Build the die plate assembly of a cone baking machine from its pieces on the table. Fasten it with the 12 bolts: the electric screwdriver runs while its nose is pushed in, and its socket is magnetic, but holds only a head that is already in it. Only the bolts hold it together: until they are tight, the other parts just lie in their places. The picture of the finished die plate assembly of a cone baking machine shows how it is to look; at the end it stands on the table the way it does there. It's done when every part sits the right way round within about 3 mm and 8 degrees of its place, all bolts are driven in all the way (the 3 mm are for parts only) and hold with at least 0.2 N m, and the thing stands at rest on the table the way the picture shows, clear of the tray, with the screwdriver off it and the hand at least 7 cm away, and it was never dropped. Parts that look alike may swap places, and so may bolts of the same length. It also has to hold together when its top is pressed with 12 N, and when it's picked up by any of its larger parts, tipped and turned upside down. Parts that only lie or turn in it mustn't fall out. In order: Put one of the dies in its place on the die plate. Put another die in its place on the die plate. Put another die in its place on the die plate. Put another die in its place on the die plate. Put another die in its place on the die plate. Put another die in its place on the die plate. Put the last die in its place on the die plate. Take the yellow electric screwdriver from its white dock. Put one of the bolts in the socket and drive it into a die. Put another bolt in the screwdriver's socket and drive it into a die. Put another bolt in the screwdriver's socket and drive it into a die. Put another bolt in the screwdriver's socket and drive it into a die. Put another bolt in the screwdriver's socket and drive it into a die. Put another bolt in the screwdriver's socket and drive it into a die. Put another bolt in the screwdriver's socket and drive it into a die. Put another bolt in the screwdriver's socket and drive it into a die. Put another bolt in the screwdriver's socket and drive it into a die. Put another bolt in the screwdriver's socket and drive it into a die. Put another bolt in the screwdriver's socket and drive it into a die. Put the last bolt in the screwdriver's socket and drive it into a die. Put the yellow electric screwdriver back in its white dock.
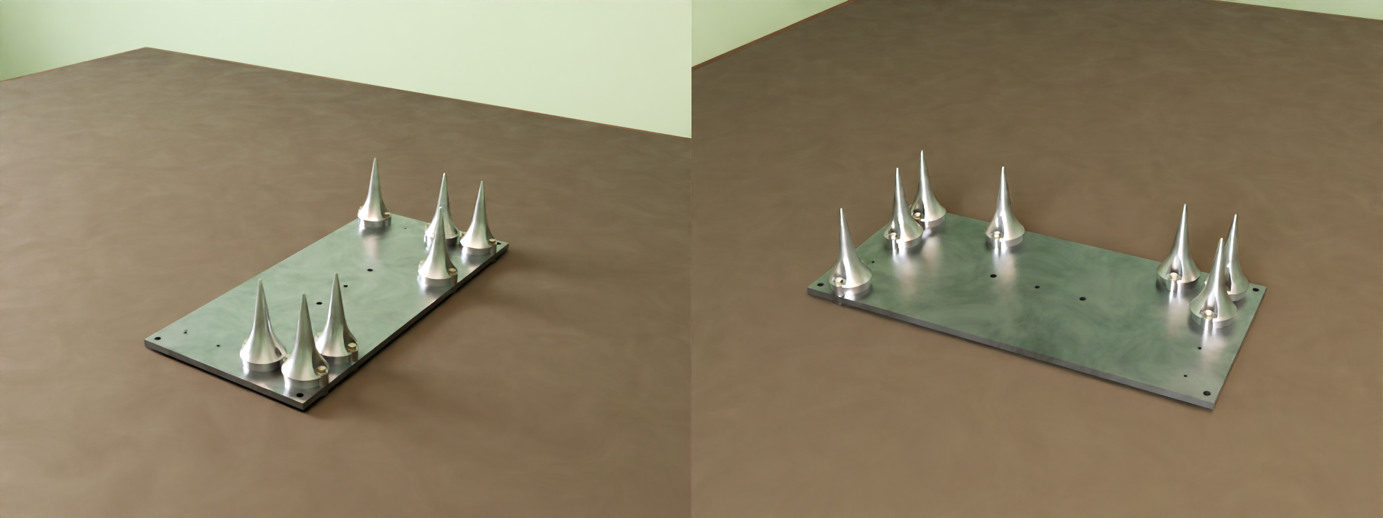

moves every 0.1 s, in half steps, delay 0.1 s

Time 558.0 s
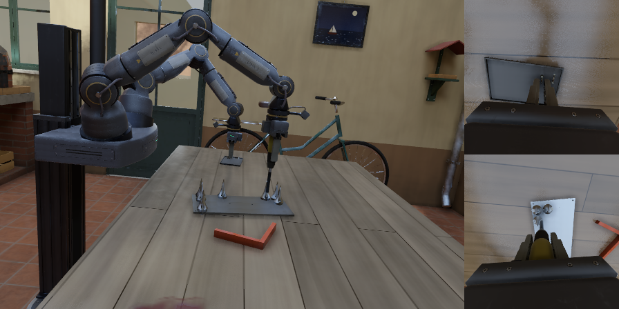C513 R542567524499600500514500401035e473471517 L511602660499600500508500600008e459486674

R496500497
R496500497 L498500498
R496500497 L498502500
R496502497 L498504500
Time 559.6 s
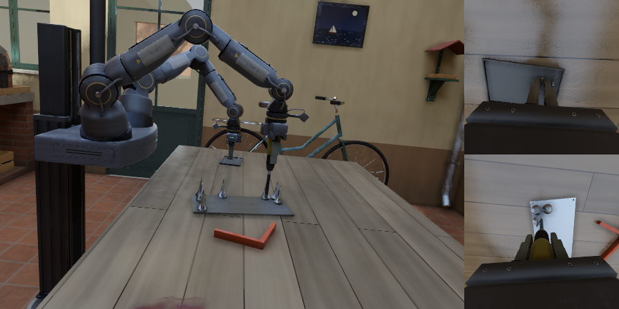C513 R542568524500600500514500401035e473471517 L511603660499600500508500600008e459487674

R500512500 L498500498500500500500
R500516500
R498514500
hold
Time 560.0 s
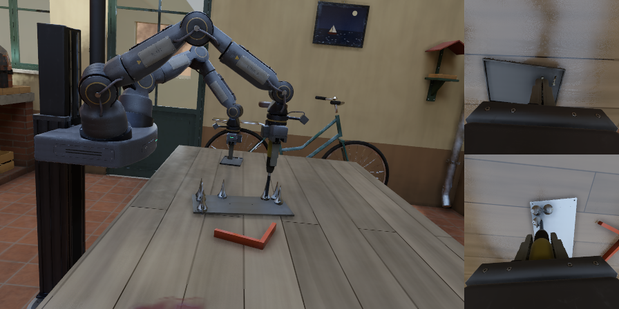C513 R542571524499600500514500401035e474472518 L511603660499600500508500600001e460487674

hold
hold
hold
hold
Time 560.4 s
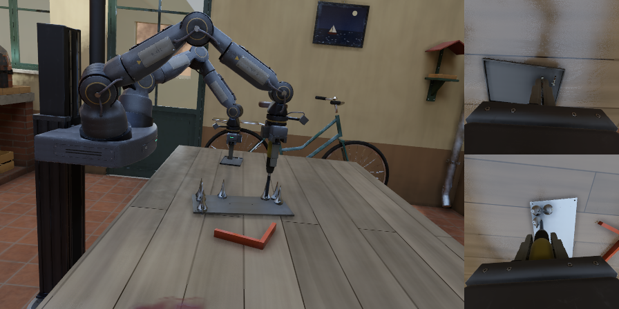C513 R542571524499600500514500401035e474472518 L511603660500600500508500600002e460487674

hold
R498508500
hold
R496508499
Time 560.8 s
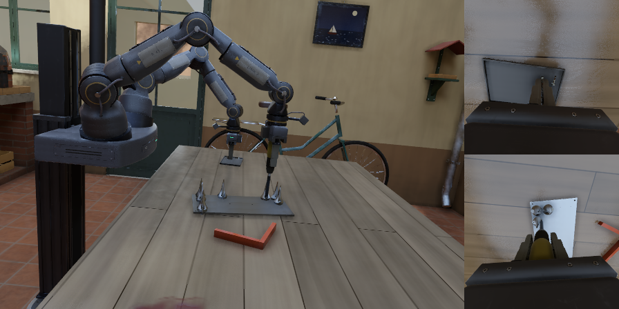C513 R542571524499600500514500401035e475473518 L511603660500600500508500600002e460487674

L498490498
L498468498
R498508498 L501446482498494500500
L502436454492480501500
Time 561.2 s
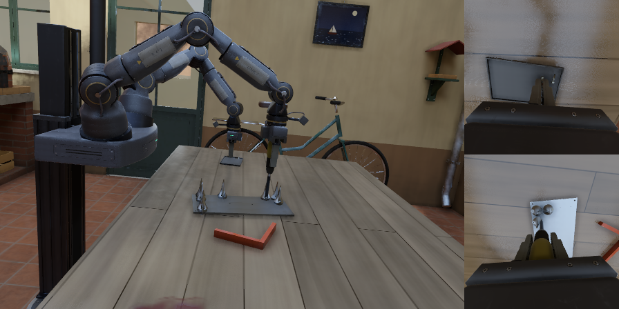C513 R542571524499600500514500401035e474473518 L511598659500600500507500600002e458483673

R498510498 L504440426486464502500
R498510500 L508452404481450505500
L509468396476440508500e513494484
L510474390472432512500
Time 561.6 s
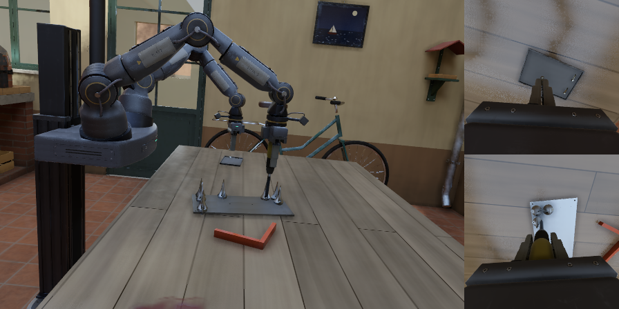C513 R542571524499600500514500401035e475473518 L512588641499599487473512595002e458477668

L510476390469428515500
R498510500 L513474387470426519500
L513472387469426525500
R496510499 L510472388469428529500e521512483
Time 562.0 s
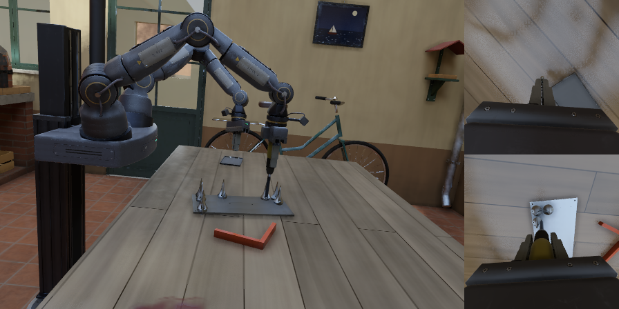C513 R542571524499600500514500401035e475473518 L515583617498594466426522564002e462477664

L510474390470432532500
R496510499 L510476392472438532500
R498510500 L509476394475444530500
L508480404479456527500
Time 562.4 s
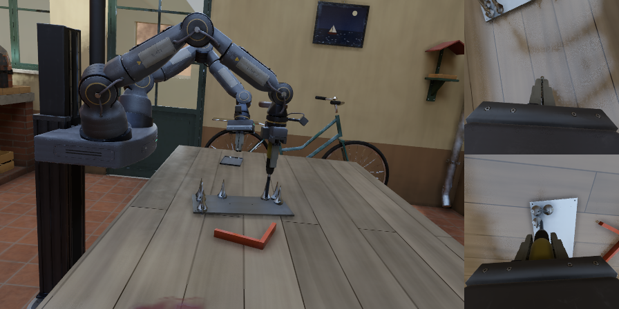C513 R542571524499600500514500401035e475473518 L518578595498585447403510521002e467479659

R498510500 L506482414484466522500
R498512498 L503486434490478514500e519510481
L501490456492488509500
L499496480
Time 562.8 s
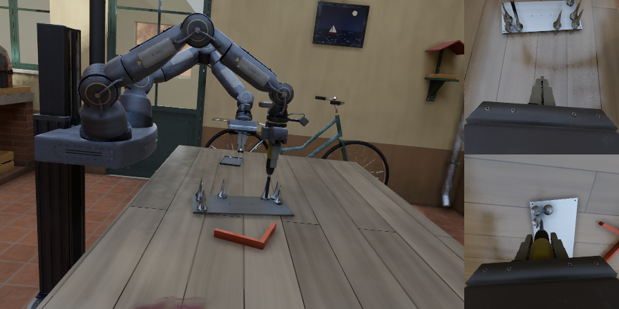C513 R542572524499600500514500401035e475473518 L519575581498580440400499502002e471480655

hold
R498512500
L500498500
hold
